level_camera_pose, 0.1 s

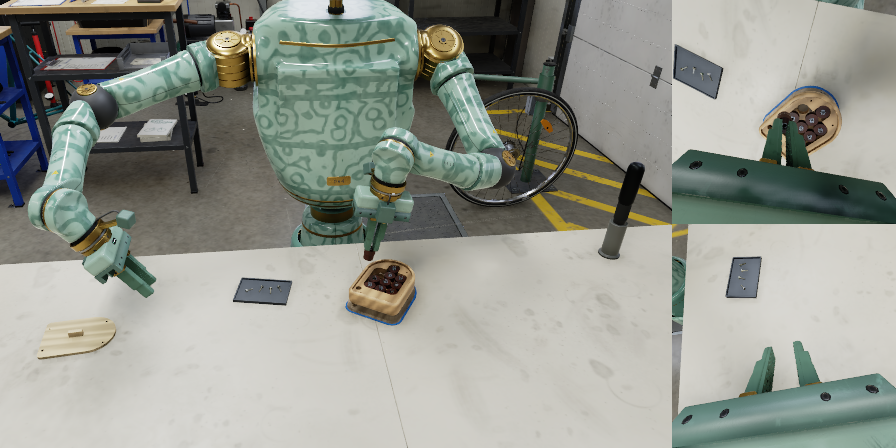R -356 650 822, 55 83 7, 17 -2 -99, 26. L 77 638 944, -18 98 -2, 98 18 11, 7. Camera 756, 0 53 85, 100 0 0
R411663456555583507517498401026 L519659486482598498598518511007

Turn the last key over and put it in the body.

R399665453537593505518498402026 L523662488497600500599503511006
